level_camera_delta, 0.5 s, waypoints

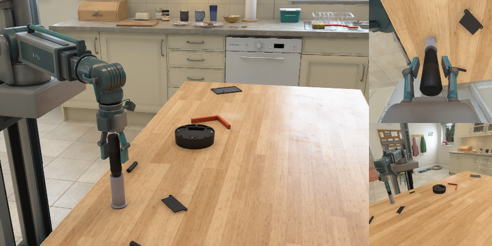R -204 514 1099, 0 100 0, 91 0 -41, 52. Base. Camera 674, -1 36 93, 100 2 0

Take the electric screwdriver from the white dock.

R500501500500500500449 B500500500
